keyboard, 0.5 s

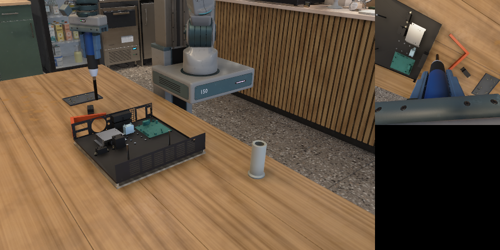R -306 266 1075, 0 100 -1, -93 0 36, 33. Base. Camera 1304, 0 43 90, 100 0 0

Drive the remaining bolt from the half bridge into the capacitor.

> a37 f6 w86 e33 x10
